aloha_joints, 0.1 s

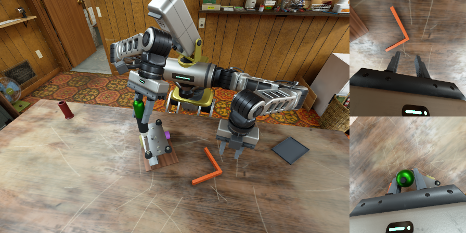R joints 122 -1 -84 55 -92 105 -108, 526 0 308, 43 -14 -89, -31 -95 0, 31. L joints 112 51 -90 89 -76 107 -140, 461 280 171, 0 0 -100, 0 100 0, 39. Torso joints 224. Base. Camera 822 219 635, -69 -26 -68, -34 94 -1
[1.951, 0.898, -1.576, 1.561, -1.331, 1.860, -2.441, 0.35, 2.133, -0.013, -1.459, 0.967, -1.614, 1.841, -1.887, 0.28, 0.224, 0.000, 0.000, 0.000]

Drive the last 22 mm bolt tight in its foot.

[1.951, 0.899, -1.575, 1.563, -1.331, 1.860, -2.441, 0.35, 2.137, -0.020, -1.470, 0.951, -1.622, 1.848, -1.870, 0.00, 0.225, 0.000, 0.000, 0.000]
